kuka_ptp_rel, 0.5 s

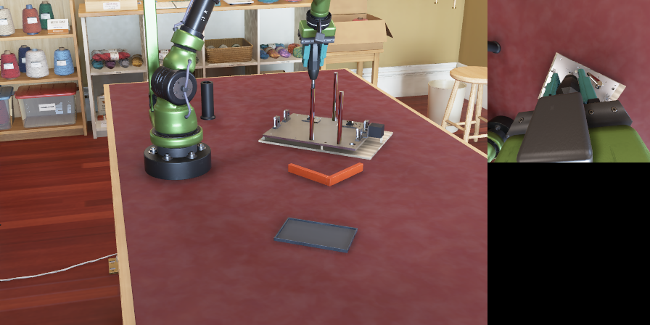R joints -24 23 -7 89 -133 -73 121, 429 225 201, 4 38 -93, 100 -8 1, 37. Camera -162 -1522 617, 20 91 -37, 98 -22 -1

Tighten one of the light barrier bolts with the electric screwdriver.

PTP_REL {A1 2.56, A2 -0.24, A3 2.38, A4 1.49, A5 -1.20, A6 1.50, A7 -1.17}
GRIP(20.4)
